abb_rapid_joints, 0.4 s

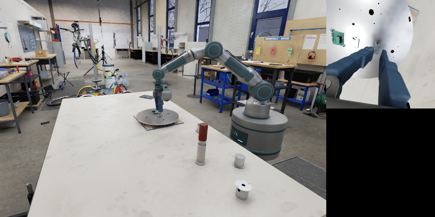R joints 29 47 74 6 62 -36, 612 -299 89, -1 11 -99, -6 99 11, 19. Torso joints 87. Base. Camera 1075 826 530, -37 -87 -33, -92 39 1
MoveAbsJ [29.3,47.3,74.0,6.3,62.3,-35.9], vmax, fine, tool0;
g_MoveTo 18.6;
Set_torso [86.9];
Set_base [0.0,0.0,0.0];

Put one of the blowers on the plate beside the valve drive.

MoveAbsJ [29.3,46.2,73.1,6.2,64.4,-35.7], vmax, fine, tool0;
Set_base [0.0,-0.2,0.0];
